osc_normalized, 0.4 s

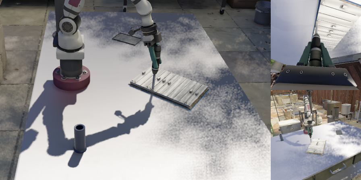R 372 -111 160, 29 -18 -94, 53 85 0, 31. Camera 69 -1439 925, 13 82 -56, 99 -12 7

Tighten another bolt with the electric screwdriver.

[0.000, 0.000, 0.000, 0.000, 0.000, 0.000, 1.00]
